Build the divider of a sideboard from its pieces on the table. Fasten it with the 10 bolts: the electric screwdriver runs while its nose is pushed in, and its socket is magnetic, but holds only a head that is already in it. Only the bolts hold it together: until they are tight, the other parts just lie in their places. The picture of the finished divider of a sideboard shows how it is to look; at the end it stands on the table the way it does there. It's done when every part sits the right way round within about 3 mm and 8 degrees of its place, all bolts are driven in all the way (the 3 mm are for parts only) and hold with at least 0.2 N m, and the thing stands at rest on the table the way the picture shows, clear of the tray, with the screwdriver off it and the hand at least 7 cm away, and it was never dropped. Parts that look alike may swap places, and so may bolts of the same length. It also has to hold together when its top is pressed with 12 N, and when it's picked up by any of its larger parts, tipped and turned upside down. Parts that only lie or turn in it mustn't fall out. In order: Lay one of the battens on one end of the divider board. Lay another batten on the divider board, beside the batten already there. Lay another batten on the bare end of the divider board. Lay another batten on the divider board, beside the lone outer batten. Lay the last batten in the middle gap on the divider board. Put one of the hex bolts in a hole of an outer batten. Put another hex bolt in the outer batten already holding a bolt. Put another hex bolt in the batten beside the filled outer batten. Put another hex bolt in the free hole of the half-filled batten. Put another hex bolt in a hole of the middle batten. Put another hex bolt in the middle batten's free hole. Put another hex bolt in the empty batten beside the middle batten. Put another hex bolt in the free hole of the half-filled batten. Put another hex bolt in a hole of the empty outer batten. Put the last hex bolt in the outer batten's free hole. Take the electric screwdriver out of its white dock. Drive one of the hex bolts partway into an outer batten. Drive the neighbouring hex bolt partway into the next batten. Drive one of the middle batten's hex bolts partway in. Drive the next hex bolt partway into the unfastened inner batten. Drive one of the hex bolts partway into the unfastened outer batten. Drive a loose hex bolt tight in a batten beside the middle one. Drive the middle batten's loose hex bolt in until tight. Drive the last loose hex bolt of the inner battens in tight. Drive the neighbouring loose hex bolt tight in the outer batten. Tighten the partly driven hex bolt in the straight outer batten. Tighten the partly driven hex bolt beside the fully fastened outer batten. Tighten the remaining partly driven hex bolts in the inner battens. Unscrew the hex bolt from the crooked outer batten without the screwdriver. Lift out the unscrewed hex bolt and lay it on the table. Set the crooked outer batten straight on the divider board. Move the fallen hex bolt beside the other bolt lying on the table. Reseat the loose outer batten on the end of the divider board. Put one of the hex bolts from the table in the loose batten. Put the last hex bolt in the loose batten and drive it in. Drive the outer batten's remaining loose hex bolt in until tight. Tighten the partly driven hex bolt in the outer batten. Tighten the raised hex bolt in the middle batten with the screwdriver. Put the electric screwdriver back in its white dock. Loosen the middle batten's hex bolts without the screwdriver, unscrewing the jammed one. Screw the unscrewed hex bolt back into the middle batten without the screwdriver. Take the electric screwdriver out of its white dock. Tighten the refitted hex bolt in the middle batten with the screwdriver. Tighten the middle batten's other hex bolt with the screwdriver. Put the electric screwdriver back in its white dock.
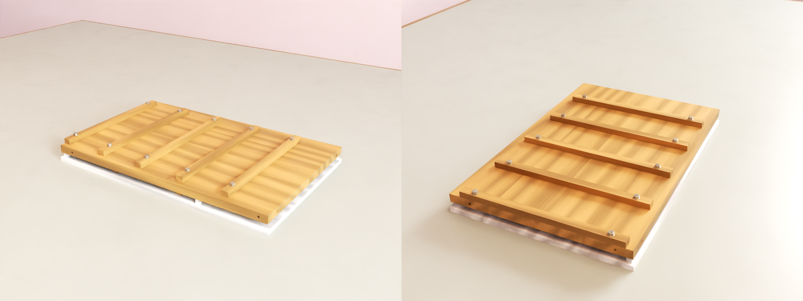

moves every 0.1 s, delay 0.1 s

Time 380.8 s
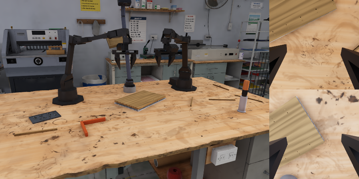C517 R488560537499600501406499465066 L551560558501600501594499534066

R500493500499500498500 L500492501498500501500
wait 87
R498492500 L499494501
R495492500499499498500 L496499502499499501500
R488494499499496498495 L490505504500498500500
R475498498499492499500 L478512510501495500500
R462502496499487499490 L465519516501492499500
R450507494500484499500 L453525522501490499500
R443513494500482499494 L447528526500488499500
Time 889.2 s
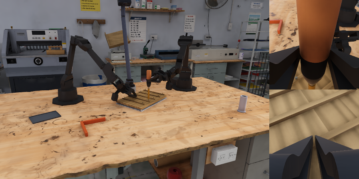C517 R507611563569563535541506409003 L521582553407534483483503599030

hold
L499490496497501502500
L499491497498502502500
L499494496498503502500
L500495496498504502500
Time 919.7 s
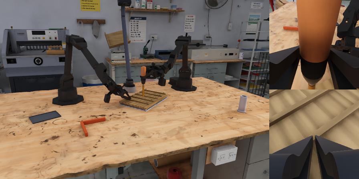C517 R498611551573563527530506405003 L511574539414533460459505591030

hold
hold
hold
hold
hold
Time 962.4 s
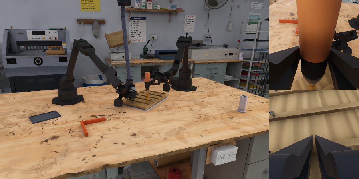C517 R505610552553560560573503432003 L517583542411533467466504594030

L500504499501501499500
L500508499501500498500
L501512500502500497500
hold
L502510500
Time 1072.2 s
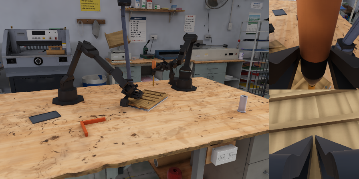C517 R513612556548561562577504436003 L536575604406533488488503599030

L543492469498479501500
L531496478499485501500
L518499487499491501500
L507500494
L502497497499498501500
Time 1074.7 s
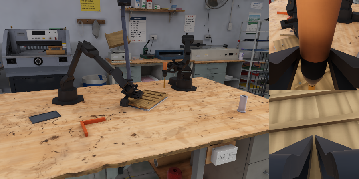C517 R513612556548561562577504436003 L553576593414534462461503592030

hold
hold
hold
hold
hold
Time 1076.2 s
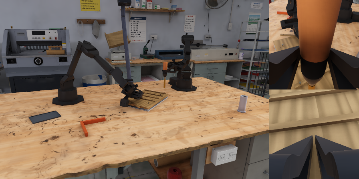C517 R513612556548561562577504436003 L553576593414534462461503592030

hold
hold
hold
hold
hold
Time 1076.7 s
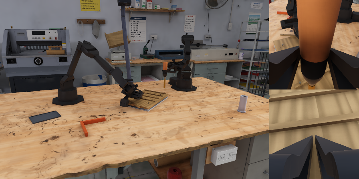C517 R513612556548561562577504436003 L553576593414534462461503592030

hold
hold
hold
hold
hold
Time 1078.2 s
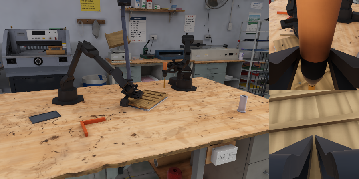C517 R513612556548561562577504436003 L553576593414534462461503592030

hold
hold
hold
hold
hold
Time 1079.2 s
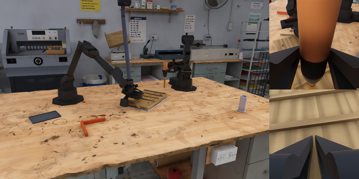C517 R513612556548561562577504436003 L553576593414534462461503592030

hold
hold
hold
hold
hold
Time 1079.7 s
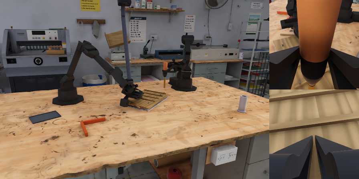C517 R513612556548561562577504436003 L553576593414534462461503592030

hold
hold
hold
hold
hold
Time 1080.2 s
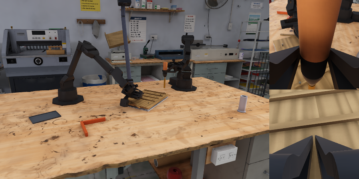C517 R513612556548561562577504436003 L553576593414534462461503592030

hold
hold
hold
hold
hold
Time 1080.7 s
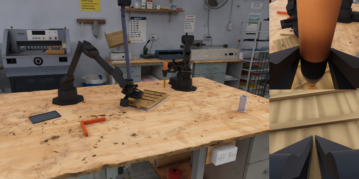C517 R513612556548561562577504436003 L553576593414534462461503592030

hold
hold
hold
hold
hold
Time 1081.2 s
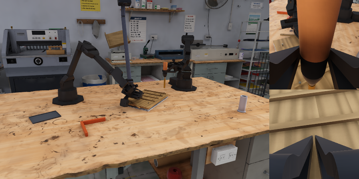C517 R513612556548561562577504436003 L553576593414534462461503592030

hold
hold
hold
hold
hold
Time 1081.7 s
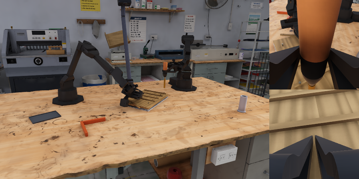C517 R513612556548561562577504436003 L553576593414534462461503592030

hold
hold
hold
L499496499
L500501500499500502500
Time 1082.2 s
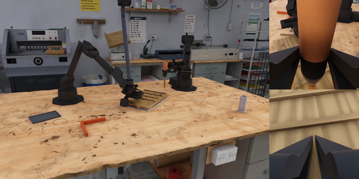C517 R513612556548561562577504436003 L553576593414534462461503592030

L500506501499501502500
L500511502500502502500
L500511501500503502500
L500507499499505502500
L500503498499505502500
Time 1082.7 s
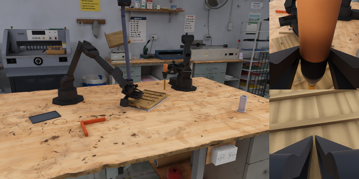C517 R513612556548561562577504436003 L553580594413533464464504593030

L500501498499505502500
hold
hold
hold
hold
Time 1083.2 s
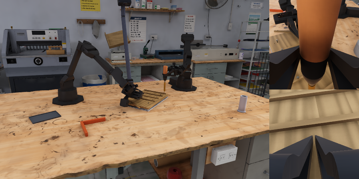C517 R513612556548561562577504436003 L553582594411533469468503595030

hold
hold
hold
L499494496498501501500
L499495496498502501500
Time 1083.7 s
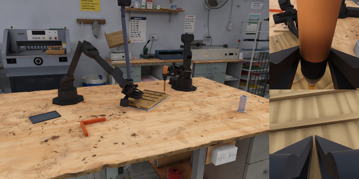C517 R513612556548561562577504436003 L553582594411533469468503595030

L499497496498503501500
L499499497498504502500
L499500497499504502500
L499500497499504502500
L499501498
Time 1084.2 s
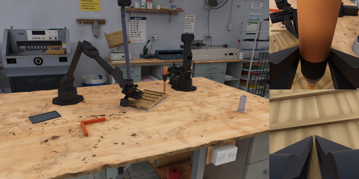C517 R513612556548561562577504436003 L553584595409533473472503596030

L500505499500502499500
L500507500501501498500
L500508501501500497500
L501509501501500497500
hold
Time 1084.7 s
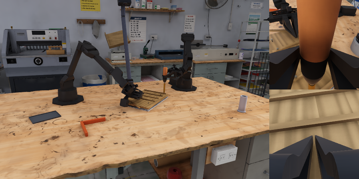C517 R513612556548561562577504436003 L553585594409532475474502597030

L502507501
hold
hold
hold
hold
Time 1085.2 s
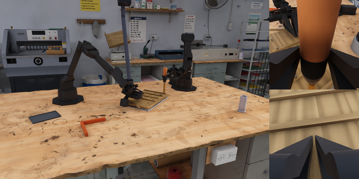C517 R513612556548561562577504436003 L553585594409533475474502597030

hold
L502507501
L502508501
L502508501502500498500
L502508502
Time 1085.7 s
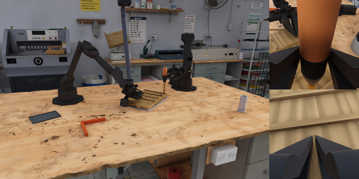C517 R513612556548561562577504436003 L553586594409533475474502597030

hold
hold
L502508502
hold
hold
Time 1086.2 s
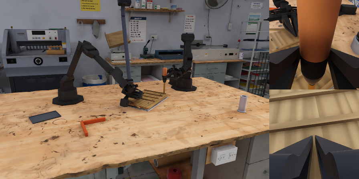C517 R513612556548561562577504436003 L553586594409533475474502597030

hold
hold
hold
hold
hold
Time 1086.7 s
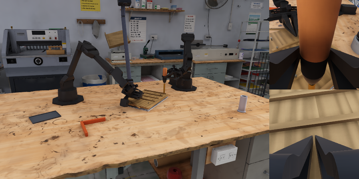C517 R513612556548561562577504436003 L553586594409533475474502597030

hold
L502508502
hold
hold
hold
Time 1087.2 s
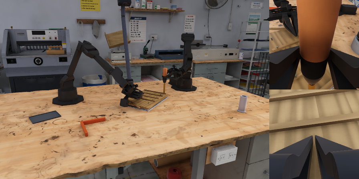C517 R513612556548561562577504436003 L553586594409533475474501597030

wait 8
L501504502500500498500
L500497500499500500500
L499491499498499501500
L499489499497498501500
L499486499
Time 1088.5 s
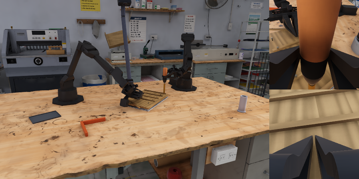C517 R513612556548561562577504436003 L553585594409533474473501596030

L499480498496499501500
L499473495496498501500
L497468491495498501500
L492467483495496501500
L484471472496494501500
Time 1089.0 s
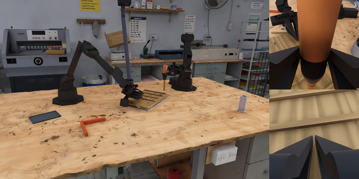C517 R513612556549561562577504436003 L552579593410533471471503596030

L478476463497491501500
L475481459497490502500
L478486464498491502500
L484489475
L491490485498496502500
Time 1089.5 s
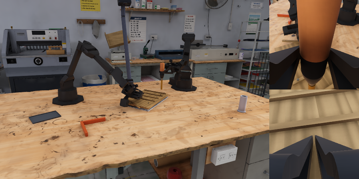C517 R513612556549561562577504436003 L545575581414533462461504592030

hold
hold
hold
hold
hold
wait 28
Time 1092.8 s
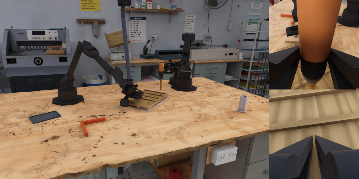C517 R513612556549561562577504436003 L544575580414533460459504591030

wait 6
L498495497
L499501499499500502500
L500507500
L501513503501502502500
L501512501500503502500
L501508499500505502500
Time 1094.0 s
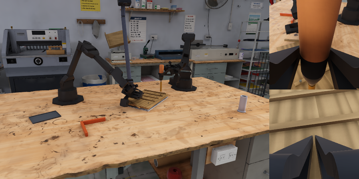C517 R513612556549561562577504436003 L544579580414532461460505592030

L500503498499505502500
L499500498499505502500
L498497498
hold
hold
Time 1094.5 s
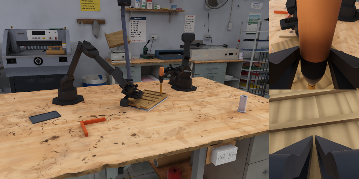C517 R513612556549561562577504436003 L544583581411532467466503594030

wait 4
L499493496
L499494496498501501500
L499496496498502501500
L499498497498504502500
L499499497498505502500
L499498497
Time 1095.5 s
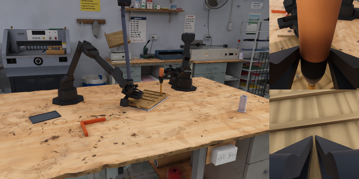C517 R513612556549561562577504436003 L544584581410532469469503595030

L499500498499503501500
L500503499500502499500
L500506501500502498500
L500508501501501497500
L501510502
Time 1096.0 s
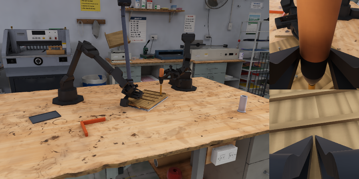C517 R513612556549561562577504436003 L544585581409532472471502596030

hold
hold
hold
hold
hold
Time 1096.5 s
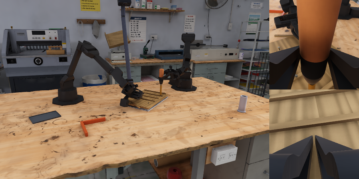C517 R513612556549561562577504436003 L544585581409532472472503596030

hold
hold
L502508501502500497500
L502509501
hold
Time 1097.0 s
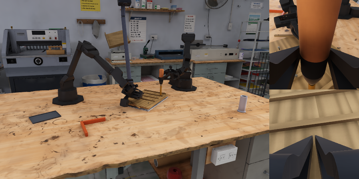C517 R513612556549561562577504436003 L544585581410533473472503596030

hold
hold
L502508501
hold
L503508501
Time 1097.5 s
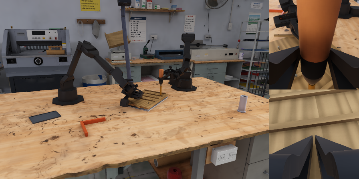C517 R513612556549561562577504436003 L544586581410533473472503596030

L503508501
hold
L503508501
hold
hold
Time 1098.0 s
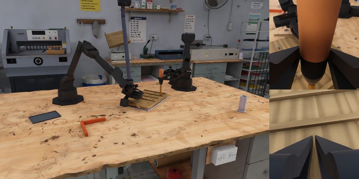C517 R513612556549561562577504436003 L544586581410533473472503596030

L503508501
hold
hold
hold
L503509502
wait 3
